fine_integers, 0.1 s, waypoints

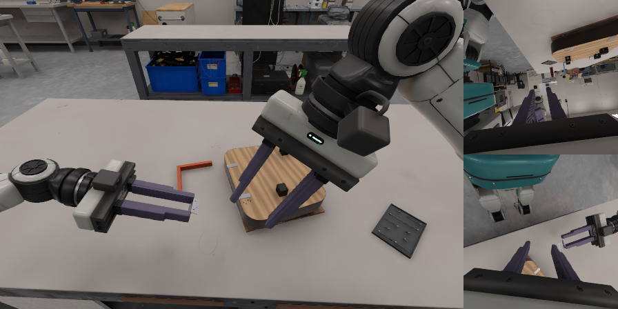R 347 -28 282, -4 40 -91, 44 83 35, 56. L 385 99 218, -1 -97 -25, 100 -1 0, 30. Base. Camera 154 3 555, 76 2 -66, 3 -100 0
34661,-2829,28238,-6487,-28748,-5925,5579,38549,9919,21834,13988,13931,-10859,2997,0,0,0

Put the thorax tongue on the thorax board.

35714,-351,28297,-4597,-29491,-6303,5578,38539,9970,21802,14000,13936,-10858,80,-2,-1,-1
